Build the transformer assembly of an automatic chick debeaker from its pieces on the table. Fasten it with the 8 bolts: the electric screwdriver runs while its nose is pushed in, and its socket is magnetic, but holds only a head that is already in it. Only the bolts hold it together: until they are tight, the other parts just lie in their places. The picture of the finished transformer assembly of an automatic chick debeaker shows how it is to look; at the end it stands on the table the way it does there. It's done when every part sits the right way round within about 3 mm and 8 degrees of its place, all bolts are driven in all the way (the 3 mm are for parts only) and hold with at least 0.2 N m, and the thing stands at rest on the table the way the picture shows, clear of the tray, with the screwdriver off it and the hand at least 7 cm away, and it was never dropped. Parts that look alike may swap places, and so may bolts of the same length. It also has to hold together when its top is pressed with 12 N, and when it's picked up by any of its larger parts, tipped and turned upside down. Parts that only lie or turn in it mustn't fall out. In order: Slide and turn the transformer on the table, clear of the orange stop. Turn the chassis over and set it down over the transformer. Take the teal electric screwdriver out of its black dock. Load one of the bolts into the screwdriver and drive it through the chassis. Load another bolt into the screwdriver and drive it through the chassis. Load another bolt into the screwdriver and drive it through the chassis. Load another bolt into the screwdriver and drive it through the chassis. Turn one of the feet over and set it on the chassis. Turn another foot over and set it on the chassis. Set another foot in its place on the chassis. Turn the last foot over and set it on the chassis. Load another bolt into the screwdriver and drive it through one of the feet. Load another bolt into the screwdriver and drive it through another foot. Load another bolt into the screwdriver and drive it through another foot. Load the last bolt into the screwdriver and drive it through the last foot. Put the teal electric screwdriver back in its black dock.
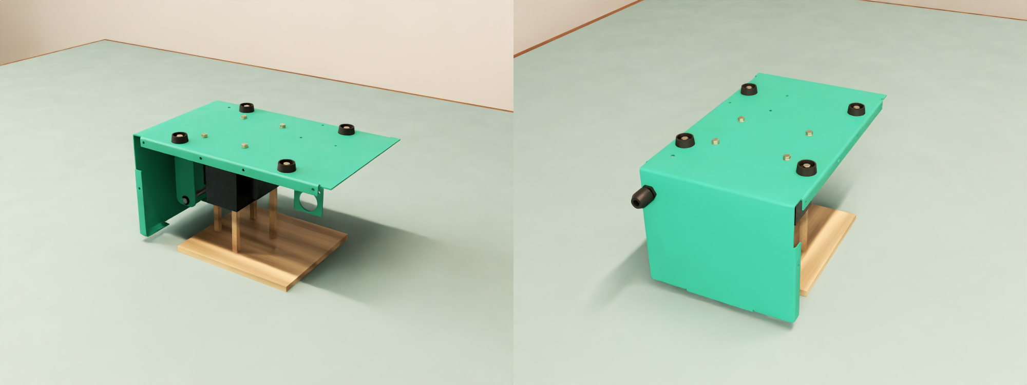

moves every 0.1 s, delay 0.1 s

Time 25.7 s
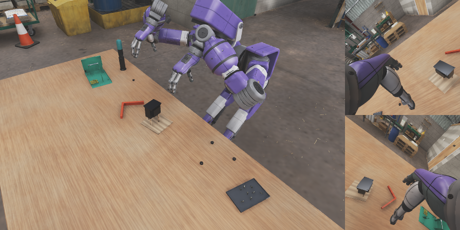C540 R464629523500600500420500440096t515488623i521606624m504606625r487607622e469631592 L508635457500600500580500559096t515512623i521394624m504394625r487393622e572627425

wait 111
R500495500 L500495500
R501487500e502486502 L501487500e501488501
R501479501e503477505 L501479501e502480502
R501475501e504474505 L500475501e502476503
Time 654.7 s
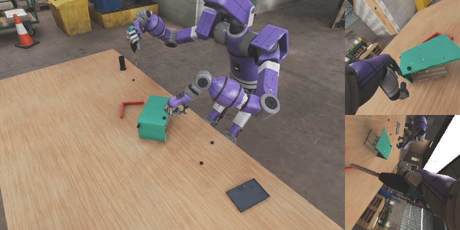C540 R435623544421534448555500416000t565596578i521536585m505531577r488523556e499652624 L505673448496600499599504511013t517473606i517433608m506457574r490460566e597651437

L542497486
L541497486
L542497486
L543497487
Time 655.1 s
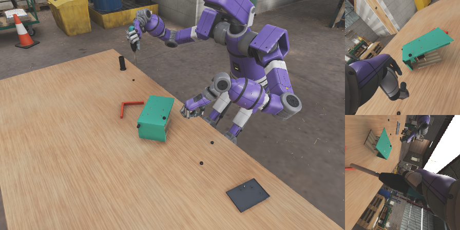C540 R435623544421534448555500416000t565596578i521536585m505531577r488523556e499652624 L523671442497600499599504511013t517473606i517433608m506457574r490460566e617648433

L542497487
L541498487
L537506488
L530518489
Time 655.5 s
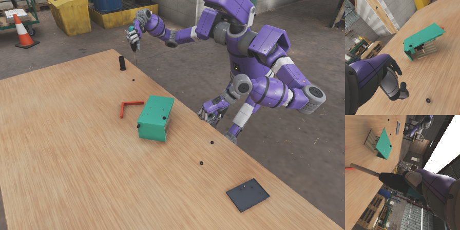C540 R435623544421534448555500416000t565596578i521536585m505531577r488523556e499652624 L542671436497600499599504511013t517473606i517433608m506457574r490460566e638640434

L519530493
L507538497
L501543499
L500545501
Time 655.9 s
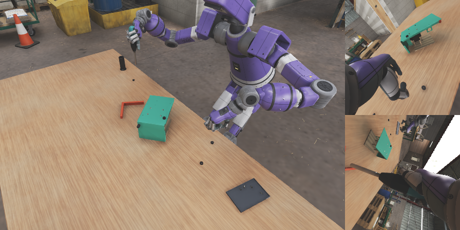C540 R435623544421534449555500416000t565596578i521536585m505531577r488523556e499652624 L548684433497600499599503511013t517473606i517433608m506457574r490460566e648635436

L500541502
L501535502e497511501
L501523501
L500508500500500500500
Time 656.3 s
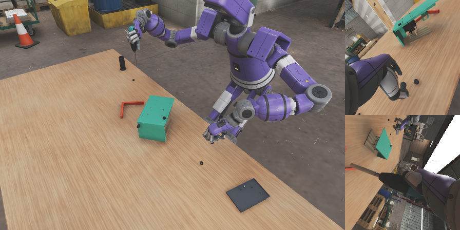C540 R435624544421534449555500416000t565596578i521536585m505531577r488523556e499652624 L548701434497600500599503511013t517473606i517433608m506457574r490460566e647641437

hold
hold
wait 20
L500502502493500499500
L500505506484500498500
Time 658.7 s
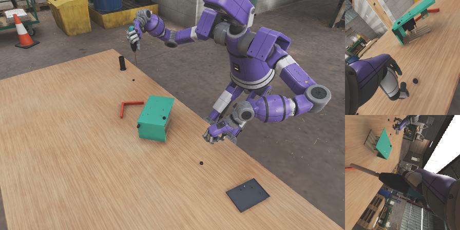C540 R435623544421534449555500416000t565596578i521536585m505531577r488523556e499652624 L548702434497600500599503511013t517473606i517433608m506457574r490460566e647642437

L500506508479500497500
L499506508477500497500
L499507508477500497500
L499507508476500498500
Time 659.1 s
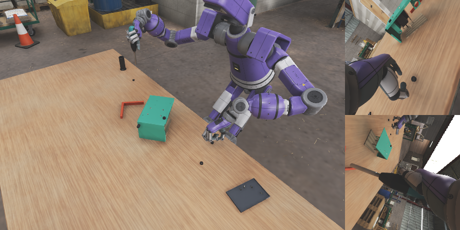C540 R435623544421534449555500416000t565596578i521536585m505531577r488523556e499652624 L548704436501596472599502510013t517473606i517433608m506457574r490460566e645647438

L499507508476500497500
L499506508477500497500
L499508506477500497500
L500512504477500497500
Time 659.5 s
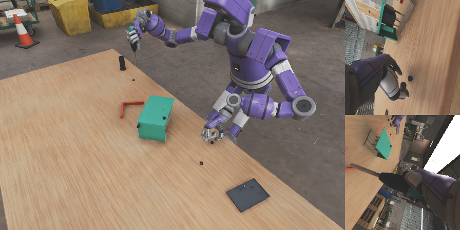C540 R435623544421534449555500416000t565596578i521536585m505531577r488523556e499652624 L548707438504580441599502510013t517473606i517433608m506457574r490460566e640660442

L500510502483500498500
hold
hold
hold
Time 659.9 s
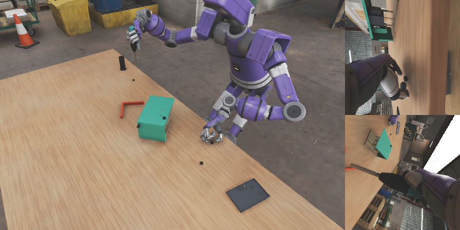C540 R435623544421534449555500416000t565596578i521536585m505531577r488523556e499652624 L548710439506564424600502510013t517473606i517433608m506457574r490460566e637668447

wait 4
L500503500
L500506500
L500506501
hold
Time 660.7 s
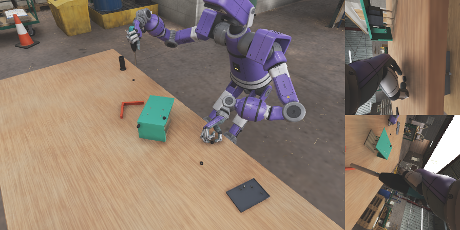C540 R435623544421534449555500416000t565596578i521536585m505531577r488523556e499652624 L548711438506564424600502510013t517473606i517433608m506457574r490460566e637668447

hold
hold
Lt501499501
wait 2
Lt501497500i500504500
Lt501495500i501505500
Li501505500
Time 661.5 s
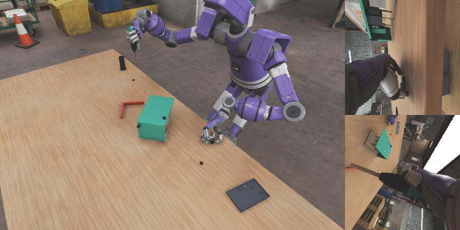C540 R435623544421534449555500416000t565596578i521536585m505531577r488523556e499652624 L548711439506565424600502510011t517472607i517435608m506457574r490460566e637669448

Li501505500
Li501505500
Lt501498500i501505500
Lt501500500i500501500
Lt500499498i500503498m500500499r500500499
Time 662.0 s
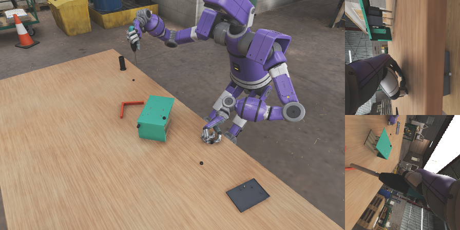C540 R435623544421534449555500416000t565596578i521536585m505531577r488523556e499652624 L548711439506564424600502510005t517468607i519440608m506457574r490460566e637669448

Lt501496497i501505496m500500497r500500497
Lt501494497i501507496
Lm500500497r500500497
Lt501494498i501508497m500500497r500500497
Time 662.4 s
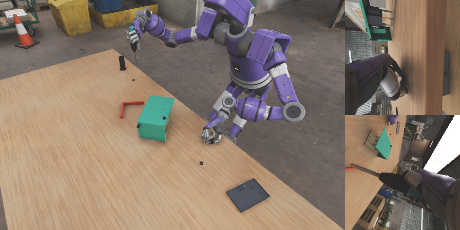C540 R435623544421534449555500416000t565596578i521536585m505531577r488523556e499652624 L548711439506564424600502510003t517467606i519441607m506457572r490460564e637669448

Lm500500497
Lt501494497m500500497r500500497
Lm500500497r500499497
L501500499m500500497
